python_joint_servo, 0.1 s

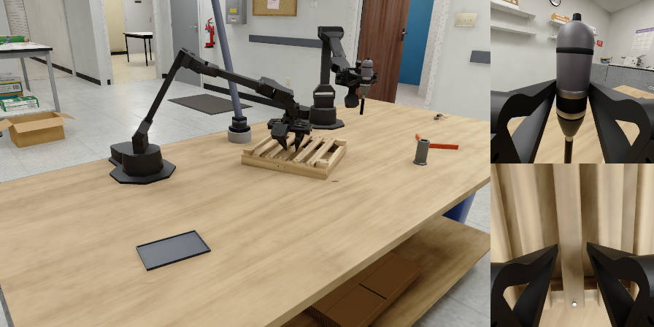R joints 53 31 79 14 64 114, 329 -30 60, -10 24 -97, 92 40 0, 36. L joints 36 -6 128 2 -38 -1, 455 192 297, 82 -56 11, -57 -82 0, 35. Camera 1199 -960 512, -71 59 -37, 64 77 0
right.servo_j([0.933, 0.533, 1.374, 0.250, 1.112, 1.995])
right.gripper.move(0.036)
left.servo_j([0.622, -0.112, 2.240, 0.029, -0.670, -0.024])
left.gripper.move(0.035)

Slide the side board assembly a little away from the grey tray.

right.servo_j([0.934, 0.538, 1.383, 0.250, 1.100, 1.992])
left.gripper.move(0.025)
